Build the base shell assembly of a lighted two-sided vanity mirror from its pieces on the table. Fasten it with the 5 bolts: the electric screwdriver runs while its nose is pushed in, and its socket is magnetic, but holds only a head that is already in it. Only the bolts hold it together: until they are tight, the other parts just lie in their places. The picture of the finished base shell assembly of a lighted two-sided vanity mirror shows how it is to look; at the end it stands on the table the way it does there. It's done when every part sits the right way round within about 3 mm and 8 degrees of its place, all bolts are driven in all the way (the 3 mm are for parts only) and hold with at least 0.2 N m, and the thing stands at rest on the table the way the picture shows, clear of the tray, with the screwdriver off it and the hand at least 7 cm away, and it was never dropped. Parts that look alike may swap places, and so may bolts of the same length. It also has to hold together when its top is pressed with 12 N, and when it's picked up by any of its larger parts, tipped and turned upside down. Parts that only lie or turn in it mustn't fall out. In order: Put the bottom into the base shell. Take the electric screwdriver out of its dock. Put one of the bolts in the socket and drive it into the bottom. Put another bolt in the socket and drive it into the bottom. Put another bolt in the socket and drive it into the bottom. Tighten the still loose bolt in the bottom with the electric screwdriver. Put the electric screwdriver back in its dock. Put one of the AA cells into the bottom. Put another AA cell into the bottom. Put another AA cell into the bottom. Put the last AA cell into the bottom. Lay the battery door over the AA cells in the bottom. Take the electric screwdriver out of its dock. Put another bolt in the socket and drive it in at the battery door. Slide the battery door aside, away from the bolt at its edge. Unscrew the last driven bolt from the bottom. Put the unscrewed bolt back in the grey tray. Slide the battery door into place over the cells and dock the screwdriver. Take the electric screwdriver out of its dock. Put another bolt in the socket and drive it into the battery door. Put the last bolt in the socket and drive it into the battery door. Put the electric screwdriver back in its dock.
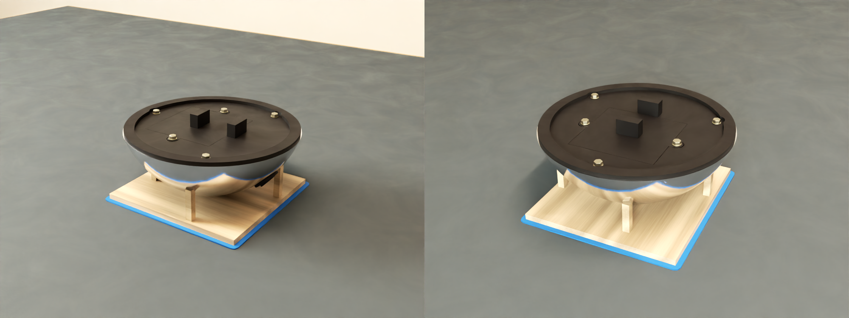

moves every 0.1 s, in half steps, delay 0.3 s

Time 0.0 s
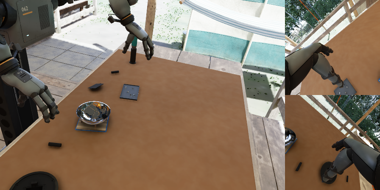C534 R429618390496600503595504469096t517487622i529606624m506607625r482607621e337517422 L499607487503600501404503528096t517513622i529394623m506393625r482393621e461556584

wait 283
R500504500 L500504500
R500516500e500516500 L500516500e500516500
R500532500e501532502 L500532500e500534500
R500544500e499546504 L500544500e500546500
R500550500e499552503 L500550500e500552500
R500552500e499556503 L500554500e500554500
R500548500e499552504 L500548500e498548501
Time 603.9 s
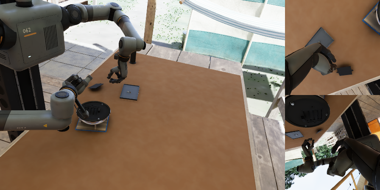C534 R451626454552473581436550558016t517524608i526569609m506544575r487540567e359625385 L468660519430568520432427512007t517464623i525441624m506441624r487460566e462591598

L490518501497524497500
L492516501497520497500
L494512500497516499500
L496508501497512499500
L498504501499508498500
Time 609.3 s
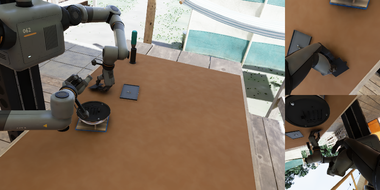C534 R451626454552473581436550558016t517524608i526569609m506544575r487540567e359625385 L451674522446574539439433542006t517465623i525442625m506442624r487460566e461596599

Lt500499500i500501500m500500499
Lt501494498i500501499m500501499r500500499
Lt501489496i500504498m500503498r500500497
Lt502488495i500505497m500505497
Li500506498r500500497
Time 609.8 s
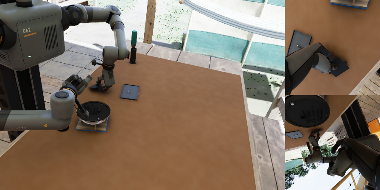C534 R451626454552473581436550558016t517524608i526569609m506544575r487540567e359625385 L451674522446574539439433542000t517462624i524446625m506446624r487460566e461596599

Lm500506498r500500497
hold
Lr500500497
Lr500500497
hold
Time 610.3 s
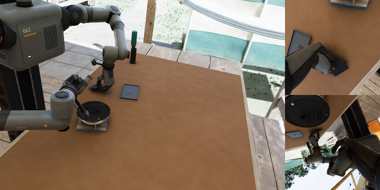C534 R451626454552473581436550558016t517524608i526569609m506544575r487540567e359625385 L451674522446574540439433542000t517460623i524446624m506446624r487460562e461596599

Lr500499498
hold
R499492503 L500498500r500499499
R501476508 L500492500r500499499
R506470521 L500480500r500499499
R515478541 L500470500r500499499
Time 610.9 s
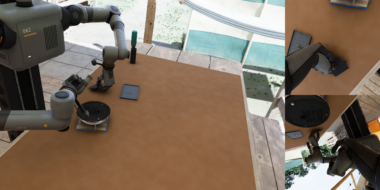C534 R451625454552473581436550558016t517524608i526569609m506544575r487540567e359625385 L451674522446574540439433542000t517460623i524446624m506446624r487459558e461596599

R523490551 L501462497
R528498547 L502454495
R528502537 L507448489498498507500
R525502527 L514446480494498519500
R519500517 L518448474489496527500t501489497
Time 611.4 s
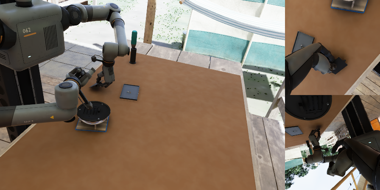C534 R454620462552473581436550558016t517524608i526569609m506544575r487540567e364626385 L451668522446574539439433542000t517460623i524446624m506447624r486458557e461592600

L521452469486496533500
L524456466487494534500
R498500501 L525460463487494534500t501489496i500506498
L525464463487496534500
L525470463487496534500
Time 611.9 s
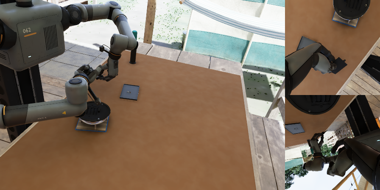C534 R459621469552473581436550558016t517524608i526569609m506544575r487540567e371627387 L455653516432566533450426546000t517460623i524446624m506447624r486458557e462591599

L524472462487494534500
L523474462486494533500
L521476463486494533500
L520476461487494534500
L520478461487496534500
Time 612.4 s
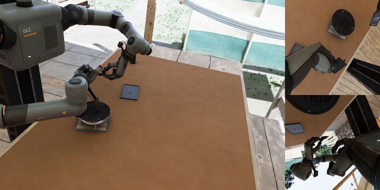C534 R459621469552473581436550558016t517524608i526569609m506544575r487540567e371627387 L462642506413544521473420554000t517460623i524446624m506447624r486458557e467602592

L520480461486496533500
L520482461486494533500
R500500500 L518482462487494534500
L518482462487494534500
L518484462486494533500
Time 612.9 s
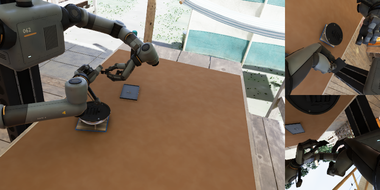C534 R459621469552473581436550558016t517524608i526569609m506544575r487540567e371627387 L469635496402518513495423564000t517460623i524446624m506447624r486458557e471613582

L516486462486494533500
L514488461487494534500
L514490461487494534500
L513490464486496533500
L509490467486496533500
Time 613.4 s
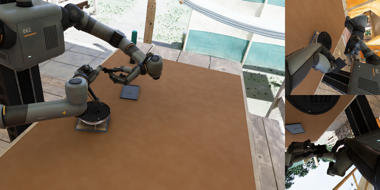C534 R459621469552473581436550558016t517524608i526569609m506544575r487540567e371627387 L475629485401487507514434574000t517460623i524446624m506447624r486458557e472623570

L506494468487494530500
L503496473489494527500
L501498478492496524500
L498500484494498519500
L498500488495498515500
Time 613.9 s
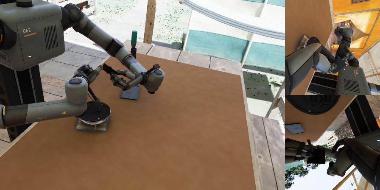C534 R459621469552473581436550558016t517524608i526569609m506544575r487540567e371627387 L479626476409459506528451583000t517460623i524446624m506447624r486458557e470632558

L497500492495498510500
hold
hold
hold
hold
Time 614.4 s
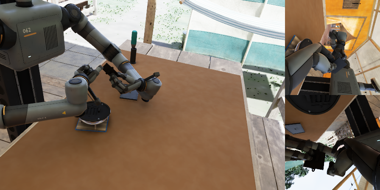C534 R459621469552473581436550558016t517524608i526569609m506544575r487540567e371627387 L480625472417445508533462586000t517460623i524446624m506447624r486458557e467637553

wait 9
Lm500503498
hold
hold
hold
hold
hold
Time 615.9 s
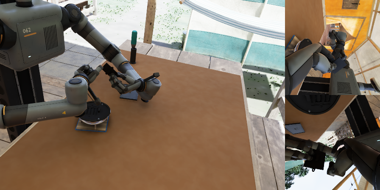C534 R459621469552473581436550558016t517524608i526569609m506544575r487540567e371627387 L480625472417445508533462587000t517460623i524446624m506447624r486458557e467637554

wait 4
R503502501
R517512500502498499500
R530520502504498499500
R537524504503500497500
R536522506501500497500
R526512508
R516502509
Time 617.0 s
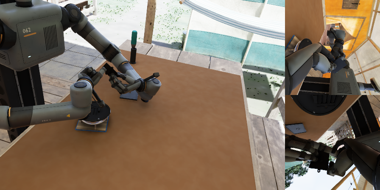C534 R464624469551471581435550558016t517524608i526569609m506544575r487540567e374629389 L480625472417445508533462587000t517460623i524446624m506447624r486458557e467637553

R510500511500500500500
R510500511
R506500506
hold
Li500507497
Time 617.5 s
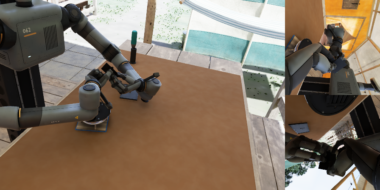C534 R469626472550470581436550558016t517524608i526569609m506544575r487540567e380630392 L480625472417445508533462587000t517460623i524446624m506447624r486458557e467637554

hold
hold
hold
R501500502
R501500504
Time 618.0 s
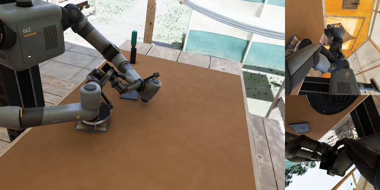C534 R470626472550470581436550558016t517524608i526569609m506544575r487540567e381630393 L480625472417445508533462587000t517460623i524447624m506447624r486458557e467637554

R502498506
R502496506499502498500
R503496508
hold
hold
hold
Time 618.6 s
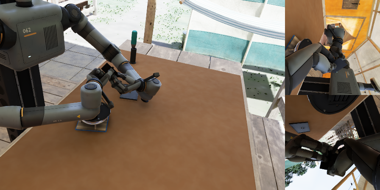C534 R470626473550470581436550558016t517524608i526569609m506544575r487540567e382631393 L480625472417445508533462587000t517460623i524447624m506447624r486458557e467637553

Lm500504499
hold
Rt500501500i500499500
Rt500505500i500495500 Lm500504498
hold
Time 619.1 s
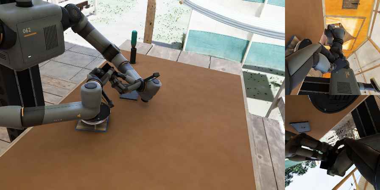C534 R471625474551470581437551558016t517524608i526569609m506544575r487540567e382631393 L480625472417445508533462587000t517460623i524447624m506446624r486458557e467637554

Ri500495500
Rt500498500i500495500
Ri500495500
Ri500495500
Rt500501499i500499499
